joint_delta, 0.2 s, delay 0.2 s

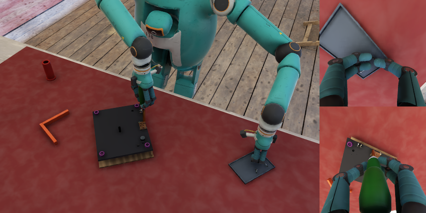R joints 122 14 -111 68 124 -64 -2, 475 94 172, 2 -1 -100, 37 93 0, 19, tips 0 -18 145, 12 19 146, -12 16 146. L joints 24 70 -19 79 -109 82 -165, 407 548 15, 0 1 -100, -98 -20 0, 4, tips 0 11 129, 12 -10 130, -12 -10 130. Torso joints 474. Base. Camera 1147 494 918, -64 -31 -70, -44 90 1

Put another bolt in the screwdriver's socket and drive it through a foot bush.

R507503496504509501498485t500523489i500480491m500484494 L498486491495490489511501t500500500i500500500m500500500 T501 B500500500
